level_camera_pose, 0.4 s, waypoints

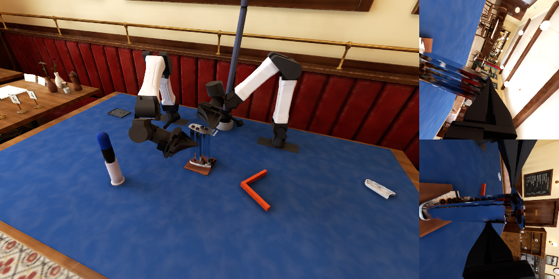R -35 425 565, 92 35 -18, 34 -94 -7, 0. L 30 382 614, -34 8 -94, 16 -98 -14, 0. Camera 560, 2 58 81, 100 -4 0
R491606391592535482534406493000 L507596403466508406516402486000

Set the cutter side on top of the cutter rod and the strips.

L507596403466508406518403485000
